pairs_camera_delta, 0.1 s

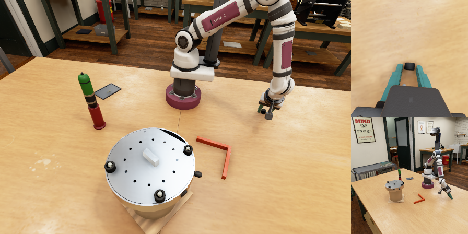R 403 -24 829, 21 33 92, 88 36 -33, 29. Camera 552, 5 -72 -69

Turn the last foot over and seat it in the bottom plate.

position x=+0 y=+0 z=+1
